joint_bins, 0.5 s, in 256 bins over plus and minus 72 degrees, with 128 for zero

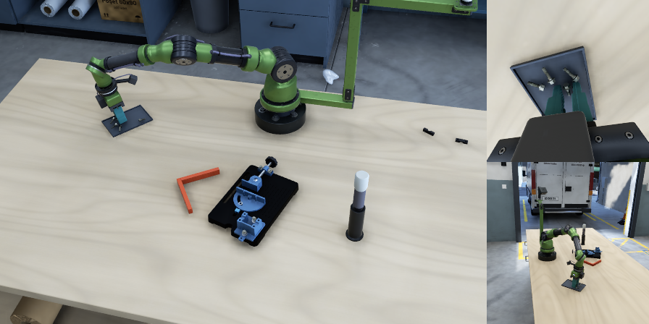R joints 57 64 -39 60 7 87 -70, 123 -524 18, -10 10 -99, -73 -69 0, 16. Camera 1487 334 1287, -68 -22 -70, -26 97 -5

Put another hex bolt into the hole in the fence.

128 128 128 128 128 128 128 1
